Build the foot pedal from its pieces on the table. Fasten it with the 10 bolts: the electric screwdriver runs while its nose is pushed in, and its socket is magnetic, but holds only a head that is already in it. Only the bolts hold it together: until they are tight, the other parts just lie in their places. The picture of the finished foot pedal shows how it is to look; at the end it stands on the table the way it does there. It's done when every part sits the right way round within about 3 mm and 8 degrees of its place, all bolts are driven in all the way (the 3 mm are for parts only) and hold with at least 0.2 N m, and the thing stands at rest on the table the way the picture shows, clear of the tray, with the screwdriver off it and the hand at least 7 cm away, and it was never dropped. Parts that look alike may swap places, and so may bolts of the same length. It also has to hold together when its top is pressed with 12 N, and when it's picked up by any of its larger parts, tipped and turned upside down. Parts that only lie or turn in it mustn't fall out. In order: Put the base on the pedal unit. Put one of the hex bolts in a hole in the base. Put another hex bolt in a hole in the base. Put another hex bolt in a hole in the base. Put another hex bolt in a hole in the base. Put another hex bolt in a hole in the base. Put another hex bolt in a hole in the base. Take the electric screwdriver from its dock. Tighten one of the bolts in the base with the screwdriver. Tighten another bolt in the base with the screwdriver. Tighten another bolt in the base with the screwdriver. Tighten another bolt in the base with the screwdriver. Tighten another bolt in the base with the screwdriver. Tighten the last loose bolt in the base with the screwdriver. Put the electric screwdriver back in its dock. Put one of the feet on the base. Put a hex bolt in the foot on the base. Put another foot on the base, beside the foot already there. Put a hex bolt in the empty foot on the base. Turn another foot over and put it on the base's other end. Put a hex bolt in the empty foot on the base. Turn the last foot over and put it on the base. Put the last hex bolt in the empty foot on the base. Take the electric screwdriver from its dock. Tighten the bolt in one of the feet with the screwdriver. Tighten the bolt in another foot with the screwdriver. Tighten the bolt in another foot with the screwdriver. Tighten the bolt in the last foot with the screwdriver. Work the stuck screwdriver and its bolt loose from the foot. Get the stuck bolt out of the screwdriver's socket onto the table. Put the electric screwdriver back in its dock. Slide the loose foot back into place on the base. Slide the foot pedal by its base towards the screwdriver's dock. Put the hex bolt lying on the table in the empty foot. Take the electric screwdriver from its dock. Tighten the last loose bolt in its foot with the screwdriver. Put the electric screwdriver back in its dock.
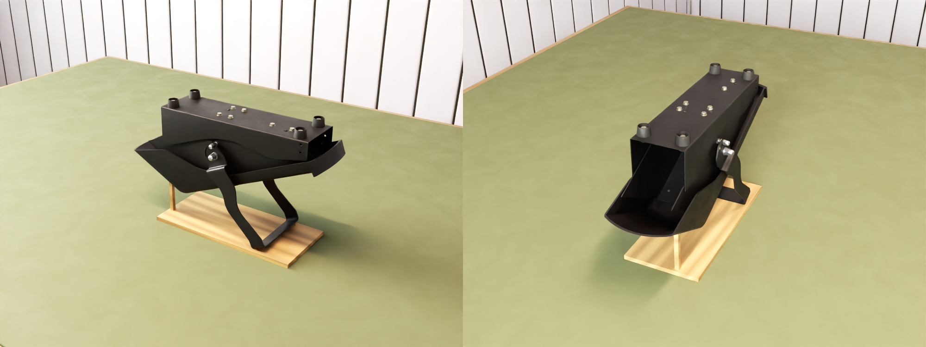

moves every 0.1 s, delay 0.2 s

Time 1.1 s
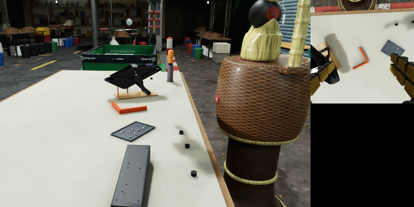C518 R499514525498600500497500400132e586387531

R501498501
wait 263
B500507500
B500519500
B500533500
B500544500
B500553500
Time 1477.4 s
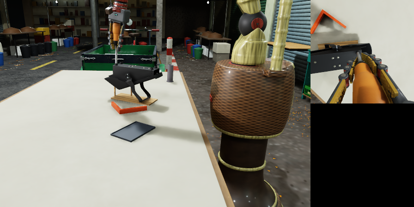C518 R453533570484598510413481545028e555413568

hold
hold
hold
hold
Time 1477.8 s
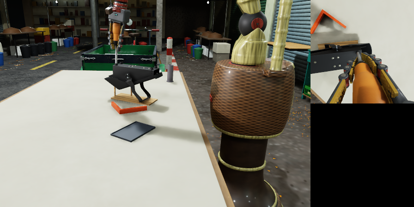C518 R453533570484598510413481545028e555413568

hold
hold
hold
hold
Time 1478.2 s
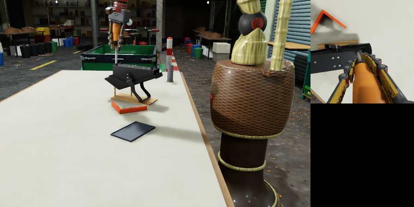C518 R453533570484598510413481545028e555413568

hold
hold
hold
hold
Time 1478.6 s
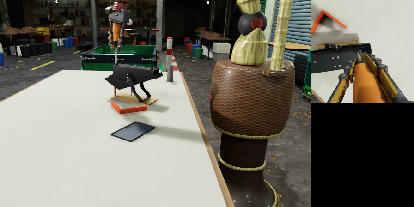C518 R453533570484598510413481545028e555413568

hold
hold
hold
hold
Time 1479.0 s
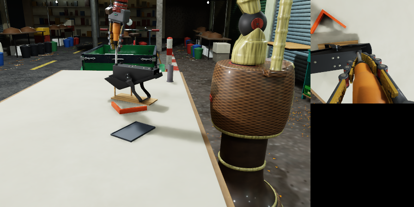C518 R453533570484598510413481545028e555413568

hold
hold
hold
hold
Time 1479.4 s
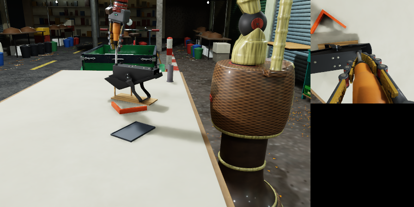C518 R453533570484598510413481545028e555413568

hold
hold
hold
hold
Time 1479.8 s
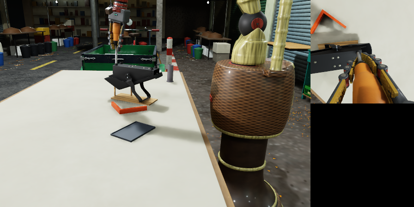C518 R453533570484598510413481545028e555413568

hold
hold
hold
hold
